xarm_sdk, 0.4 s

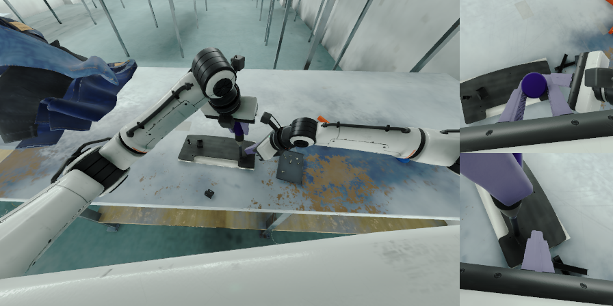R 505 -123 32, 43 38 -82, 67 -75 0, 0. L 497 -76 164, 35 -26 -90, -39 -91 11, 37. Base. Head -6 54. Camera 141 -7 528, 59 -6 -81, -10 -99 0
right.set_servo_cartesian([505.5, -122.9, 31.7, 180.0, -35.3, 41.8])
right.set_gripper_position(0)
left.set_servo_cartesian([497.3, -76.4, 163.9, 172.8, -25.3, -20.2])
left.set_gripper_position(244)
base.move(0.0, 0.0, 0.0)
head.move(-6.0, 54.0)

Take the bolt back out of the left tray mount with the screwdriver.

right.set_servo_cartesian([504.5, -124.5, 21.8, 180.1, -34.4, 41.6])
left.set_servo_cartesian([501.3, -68.2, 161.9, 167.6, -25.2, -18.1])
left.set_gripper_position(0)
base.move(0.0, 0.1, 0.0)
